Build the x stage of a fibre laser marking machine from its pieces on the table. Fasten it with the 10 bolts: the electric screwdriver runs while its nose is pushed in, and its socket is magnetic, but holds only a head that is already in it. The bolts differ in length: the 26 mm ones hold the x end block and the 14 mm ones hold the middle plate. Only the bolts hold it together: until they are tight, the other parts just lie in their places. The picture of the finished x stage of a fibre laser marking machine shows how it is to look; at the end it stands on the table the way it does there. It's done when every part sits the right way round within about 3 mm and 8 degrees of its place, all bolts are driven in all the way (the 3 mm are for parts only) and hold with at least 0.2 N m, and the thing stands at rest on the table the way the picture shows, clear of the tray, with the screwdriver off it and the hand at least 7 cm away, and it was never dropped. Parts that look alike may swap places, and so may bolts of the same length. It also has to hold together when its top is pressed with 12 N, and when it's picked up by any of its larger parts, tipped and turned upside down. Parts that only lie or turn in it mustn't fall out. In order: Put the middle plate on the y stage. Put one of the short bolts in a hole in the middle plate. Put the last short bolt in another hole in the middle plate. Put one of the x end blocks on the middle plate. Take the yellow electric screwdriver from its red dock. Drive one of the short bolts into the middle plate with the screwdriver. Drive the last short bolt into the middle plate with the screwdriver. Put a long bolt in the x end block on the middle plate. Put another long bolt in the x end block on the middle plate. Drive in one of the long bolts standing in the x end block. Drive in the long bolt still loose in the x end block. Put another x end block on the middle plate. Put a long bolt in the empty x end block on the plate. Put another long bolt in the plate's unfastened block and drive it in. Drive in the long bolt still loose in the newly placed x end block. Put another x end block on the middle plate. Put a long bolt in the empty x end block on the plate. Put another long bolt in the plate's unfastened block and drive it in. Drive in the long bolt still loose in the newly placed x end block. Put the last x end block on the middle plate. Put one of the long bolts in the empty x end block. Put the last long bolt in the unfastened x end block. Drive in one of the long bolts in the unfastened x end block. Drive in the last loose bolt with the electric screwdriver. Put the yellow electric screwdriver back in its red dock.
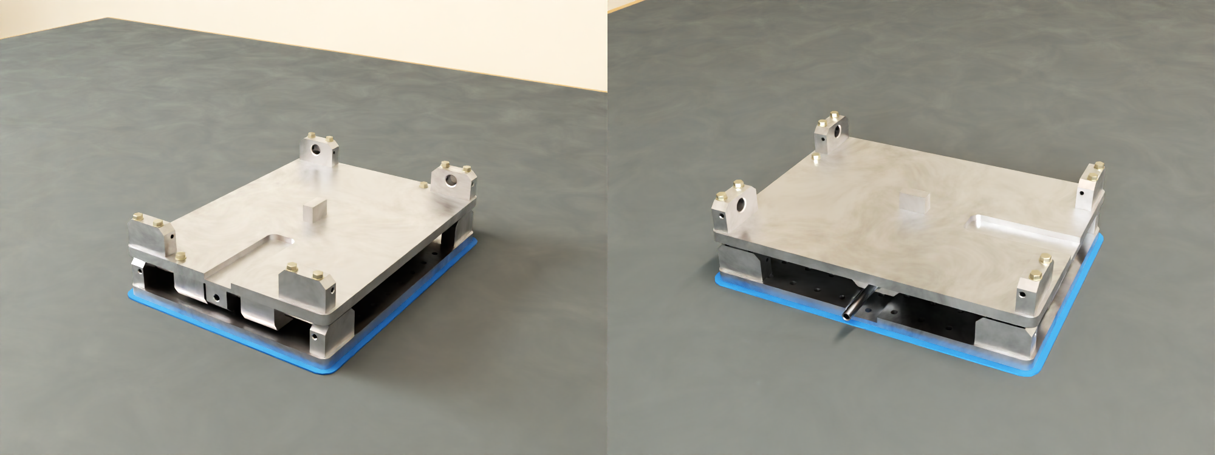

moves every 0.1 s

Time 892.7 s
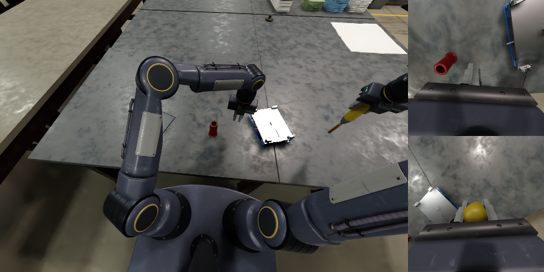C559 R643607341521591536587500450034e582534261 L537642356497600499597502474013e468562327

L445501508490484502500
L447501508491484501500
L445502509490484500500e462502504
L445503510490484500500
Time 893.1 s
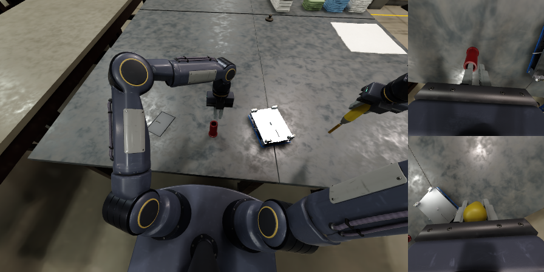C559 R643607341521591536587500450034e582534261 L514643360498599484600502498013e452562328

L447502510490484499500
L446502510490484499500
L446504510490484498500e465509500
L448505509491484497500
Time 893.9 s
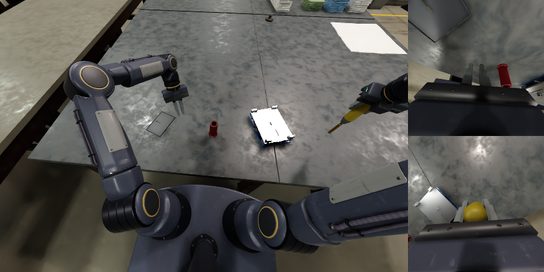C559 R643607341521591536587500450034e583534261 L470648369519590461590501544013e424568327

L449510509492484495500e472521500
L448513509492484494500
L449516508492484494500
L451521507493484494500
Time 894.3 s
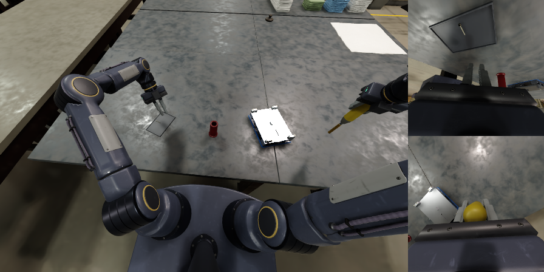C559 R643607341521591536587500450034e583534261 L450652373534584457579500562013e413577326

L459526506494484493500
L472529503494484493500
L487526501495485493500
L496518500496488494500
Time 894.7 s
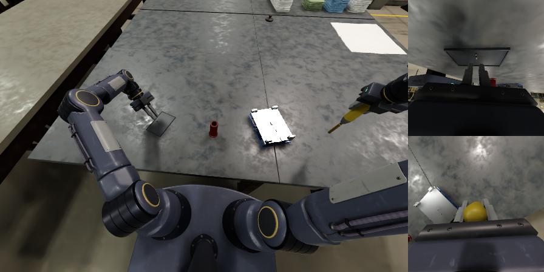C559 R643607341521591536587500450034e583534261 L436664376554574460560500580013e406590327

L499511500497491496500
L501505499499495498500
hold
hold
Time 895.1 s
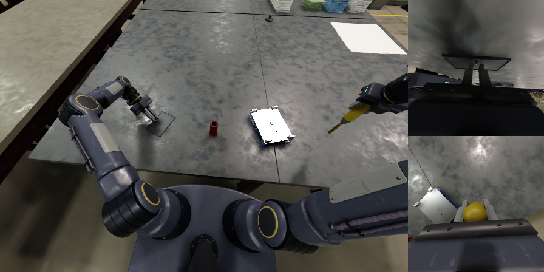C559 R643607341521591536587500450034e583534261 L435668376560571463553500585013e403593326

hold
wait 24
L500500499
L501502498
L502504498
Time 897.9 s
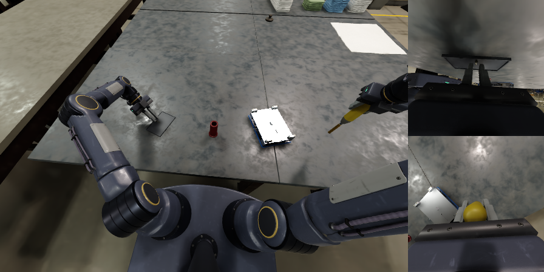C559 R643607341521591536587500450034e583534261 L436668376560571463553500585013e403593326

L502505498
L501504499
L500502499
L499501499
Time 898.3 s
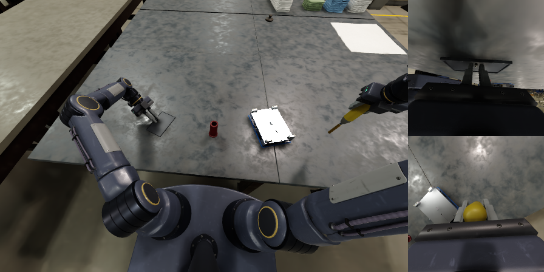C559 R643607341521591536587500450034e583534261 L436670375560571463553500585013e403594326

L499500499500500500487
hold
hold
hold
hold
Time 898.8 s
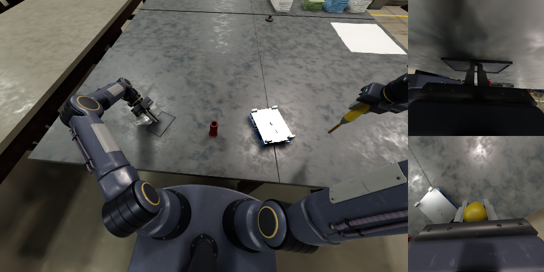C559 R643607341521591536587500450034e583534261 L436670375560571463553500585006e403594327

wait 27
L500498499
L500490499
L502479498501502501500
L508468498503507504500e506477497
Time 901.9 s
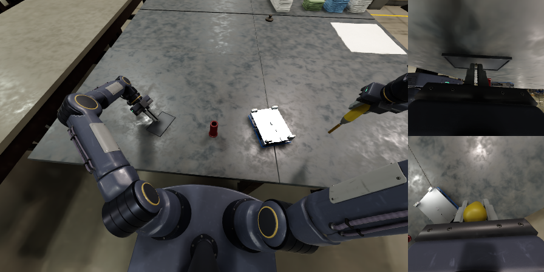C559 R643607341521591536587500450034e583534261 L436666375559571463554500584006e404591326

L517463496505513507500
L530466493506516509500
L541470491507517509500
L547476490508517509500
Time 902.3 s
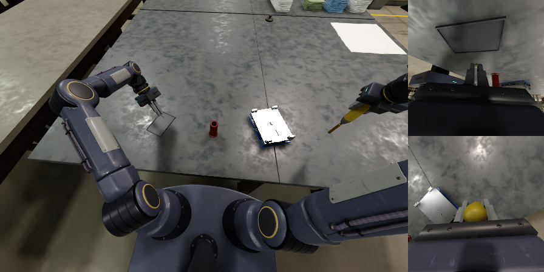C559 R643607341521591536586500450034e583534261 L448652373542581459570500571006e411576325

L548481489509516508500
L550485488509516507500e525479500
L551487488509516506500
L552488489509516506500
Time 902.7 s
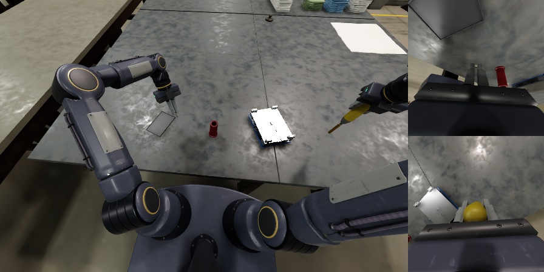C559 R643607341521591536586500450034e583534261 L469646368523590462585500552006e422566324

L552489490510516505500
L553491489511516504500
L552493489511516504500
L551495490511516504500e532495504
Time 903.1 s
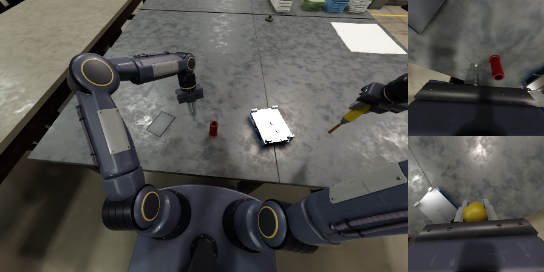C559 R643607341521591536586500450034e583534261 L491642364508596472595501531006e436560325

L551496491511516503500
L551496490511516502500
L551495489511516501500
L552496488512516501500
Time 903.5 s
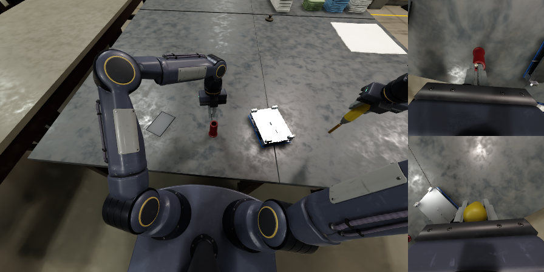C559 R643607341521591536586500450034e582534261 L513641360500599487600501508006e450558326

L552496489512516500500e536500499
L551497488511516499500
L550498488512516499500
L549498489512515498500
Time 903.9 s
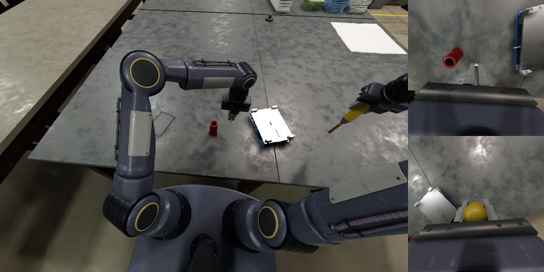C559 R643607341521591536586500450034e582534261 L535640355499600505599502484006e465558324

L551498490511516497500
L552499490511516497500e534508495
L552500489512516496500
L552500489511516495500
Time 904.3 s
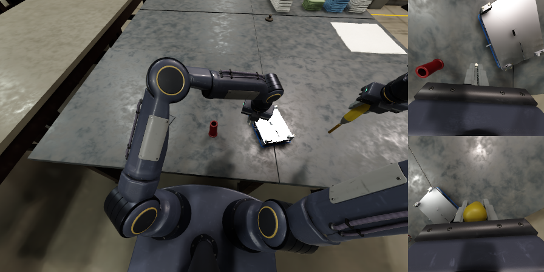C559 R643607341521591536587500450034e582534261 L557640351506598520593502462006e480560321

L551500490511516495500
L551502492511516494500
L551502491510516493500e527513494
L549503490510516493500
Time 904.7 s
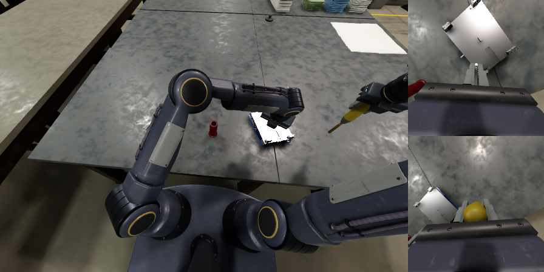C559 R643607341521591536586500450034e582534261 L578641347519593531582503442006e492564317

L550505488510516492500
L550507488509516492500
L547510489508516491500
L534516493508516491500
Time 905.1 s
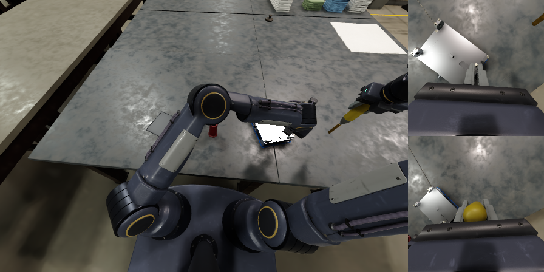C559 R643608341521591536586500450034e582534261 L599645342537586536566503425006e503571314

L519519496508516491500e501512507
L507516499506513492500
L501511500503510494500
L499506500501505496500
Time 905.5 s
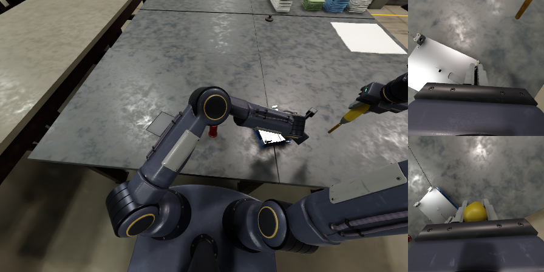C559 R643607341521591536587500450034e582534261 L605651341553578535551504414006e502574316

L498504500
hold
hold
hold
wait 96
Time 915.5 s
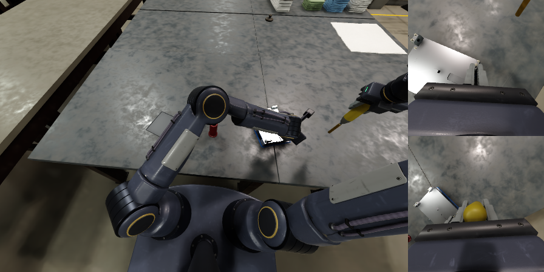C559 R643607341521591536587500450034e582534261 L605653341554577534550503413006e502574317

L499501499
L499502500
L499502500
L499500500501500500500
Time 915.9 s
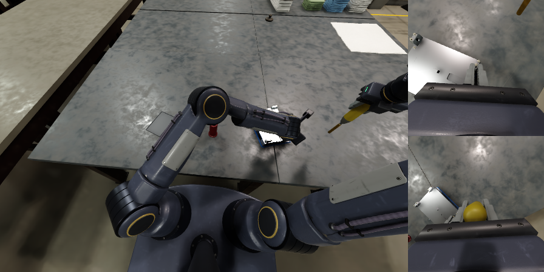C559 R643607341521591536587500450034e582534261 L605653341555577534550503413006e502575317

hold
L499499499
L499500499
hold
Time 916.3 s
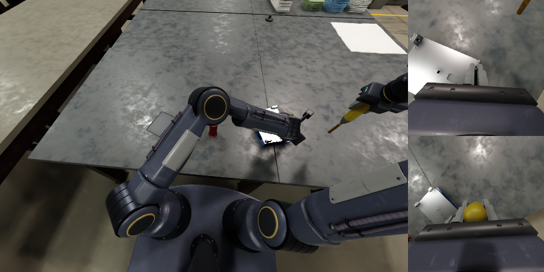C559 R643607341521591536587500450034e582534261 L605654342554576534550504413006e502575317

L499500499
L499500499
hold
L498501499
hold
L499499499500500500500
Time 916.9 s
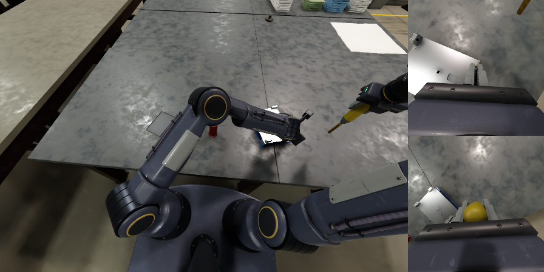C559 R643607341521591536587500450034e582534261 L605654342555576535550503413006e503575317

hold
hold
hold
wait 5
L499498499500500501500
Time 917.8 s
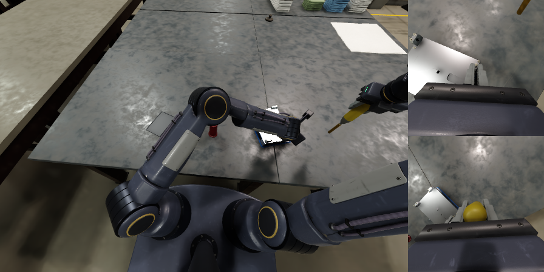C559 R643607341521591536587500450034e582534261 L605654342555576535550504413006e503575316

L498497499
L498497499
L497498499
hold
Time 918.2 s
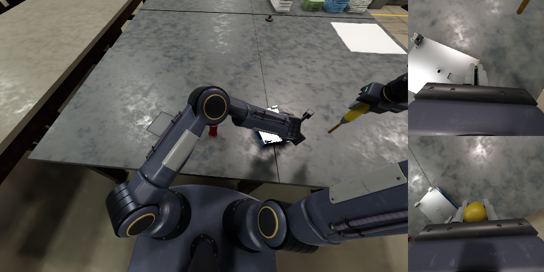C559 R643607341521591536587500450034e582534261 L605653341554577534550504413006e502574317

hold
L499500499
hold
L499500499
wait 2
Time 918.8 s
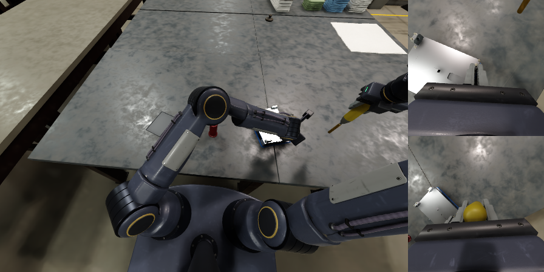C559 R643607341521591536587500450034e582534261 L605654341554577534550504413006e502574317

L499500500
hold
L499500499
hold
L499501499
hold
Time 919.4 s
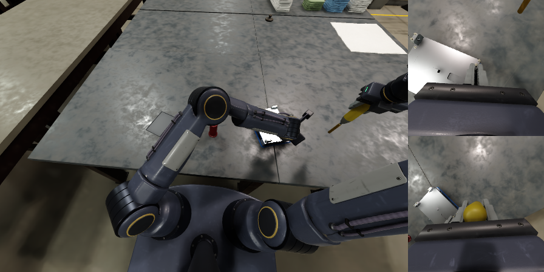C559 R643607341521591536587500450034e582534261 L605654342554577535550504413006e502575317

L499499499
hold
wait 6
L499498499
hold
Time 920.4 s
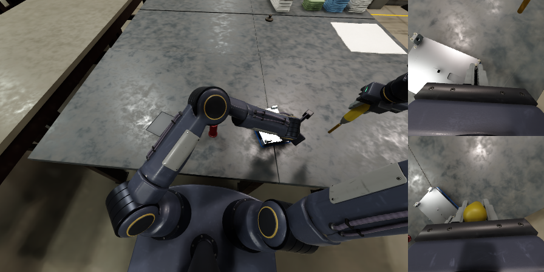C559 R643607341521591536587500450034e582534261 L605654341554577534550504413006e502575316

L500498499
hold
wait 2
L499499500
L499500500
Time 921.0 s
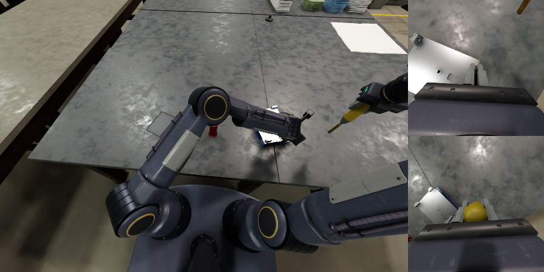C559 R643607341521591536587500450034e582534261 L605654342554577534550504413006e502575316

hold
L499500499
hold
L499500499
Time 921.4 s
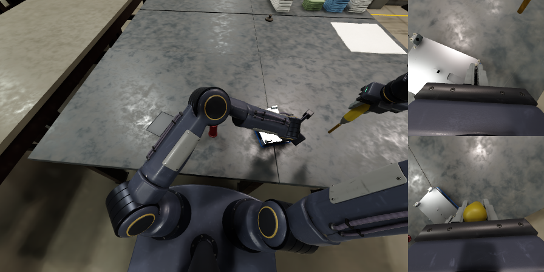C559 R643607341521591536587500450034e582534261 L605654342554577534550504413006e503575316

L499500499
hold
L498500498
hold
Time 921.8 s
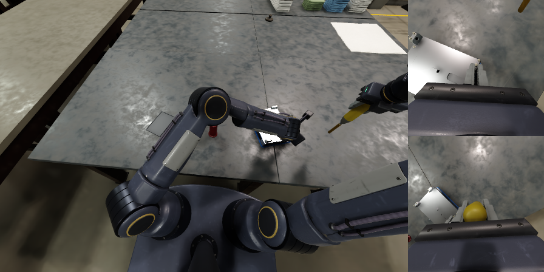C559 R643607341521591536587500450034e582534261 L605655341554577535550504413006e503575316

L499500499
L499501499
L499503499
L499503500
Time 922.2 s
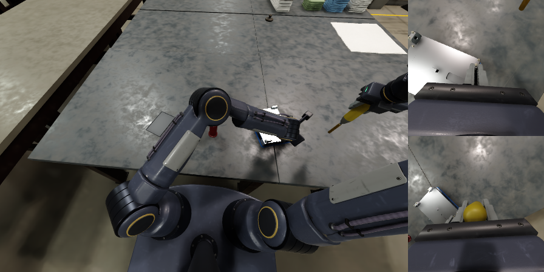C559 R643607341521591536587500450034e582534261 L605656341554577534550504413006e503575316

L499503500
L499503500
L499503499
L500503499
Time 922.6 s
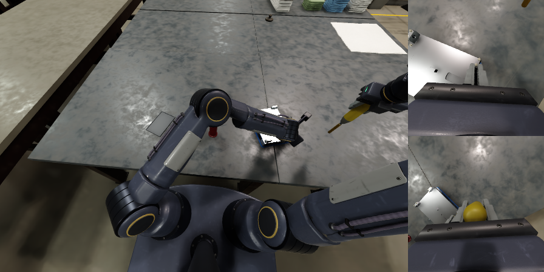C559 R643607341521591536587500450034e582534261 L605657342554577534550504413006e504576316

L499504499
L499503500
hold
hold
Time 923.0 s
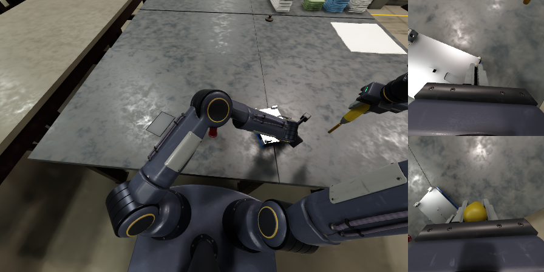C559 R643607341521591536587500450034e582534261 L605659342554577534550504413006e504577316

hold
L499499499500500500515
L499499499500500500505
hold
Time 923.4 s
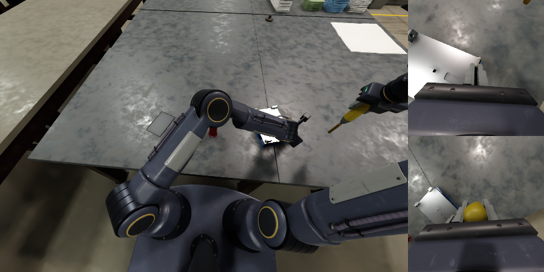C559 R643607341521591536587500450034e582534261 L605659342554577534550504413006e504577316

hold
hold
hold
hold
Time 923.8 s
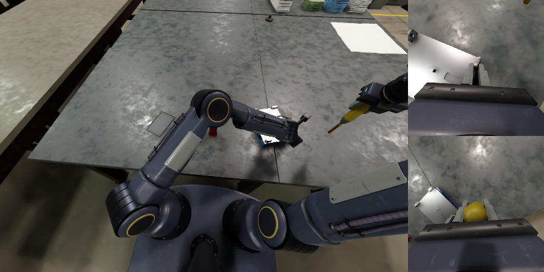C559 R643607341521591536587500450034e582534261 L605659342554577534550504413011e504577316

hold
hold
hold
hold
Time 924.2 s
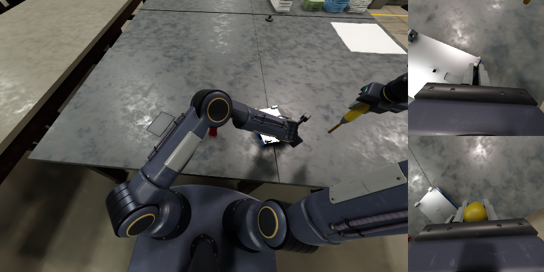C559 R643607341521591536587500450034e582534261 L605659342554577534550504413011e504577316

hold
hold
hold
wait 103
L498492500500502498500
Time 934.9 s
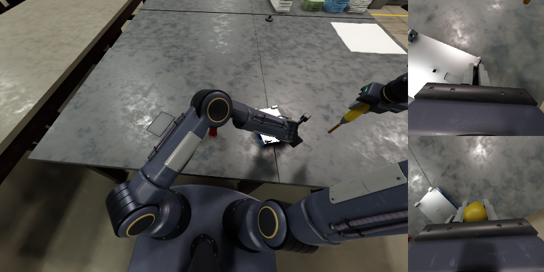C559 R643607341521591536587500450034e582534261 L605659342554577534550504413011e504577316

L499484500501505497509
L500477501502508496500
L502475500502511494500
L503487502501513493500
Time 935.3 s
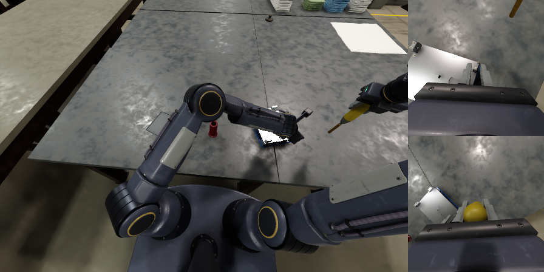C559 R643607341521591536587500450034e582534261 L606651342562573529540503408020e498574320

L505504502501514493500
L504513501501514493500
L501511499501513493500
L498507499500509495500
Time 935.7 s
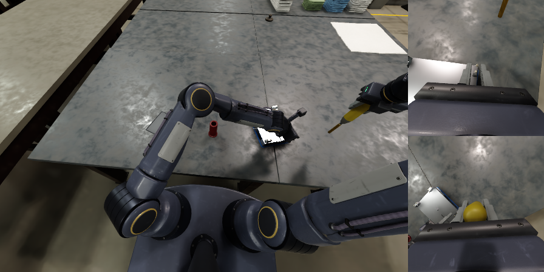C559 R643607341521591536587500450034e582534261 L607653343572567518523501403020e493583328

L498504499
hold
hold
L499499499
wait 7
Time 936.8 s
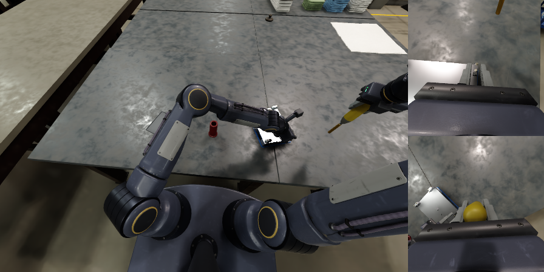C559 R643607341521591536587500450034e582534261 L607655343575565514518500402020e492585330

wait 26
L499500499
L499506499
L499512498
L499512498
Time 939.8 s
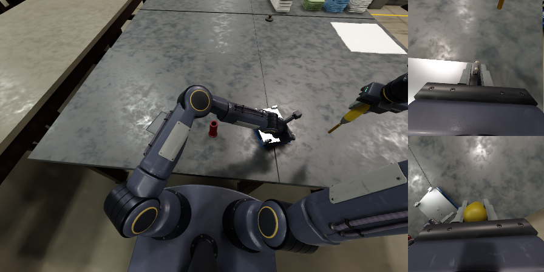C559 R643607341521591536587500450034e582534261 L607659343575565514518500402020e492586329

L499509499
L499505499
L499503499
L499501499
